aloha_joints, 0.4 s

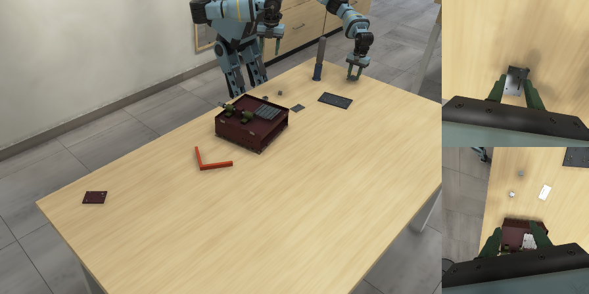R joints 112 71 -81 107 93 -100 97, 444 -402 1046, 0 0 -100, 87 48 0, 58. L joints 89 12 -85 45 -102 74 -53, 612 140 780, -3 -6 -100, -100 -7 3, 38. Torso joints 457. Base. Camera 1419 -1679 1768, -55 55 -62, 71 71 0
[1.548, 0.212, -1.488, 0.782, -1.772, 1.299, -0.932, 0.35, 1.947, 1.238, -1.414, 1.867, 1.631, -1.741, 1.700, 0.53, 0.457, 0.000, 0.000, 0.000]

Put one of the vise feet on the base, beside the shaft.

[1.625, 0.301, -1.456, 0.995, -1.764, 1.408, -0.500, 0.26, 1.946, 1.238, -1.414, 1.865, 1.632, -1.741, 1.698, 0.53, 0.457, 0.000, 0.000, 0.000]
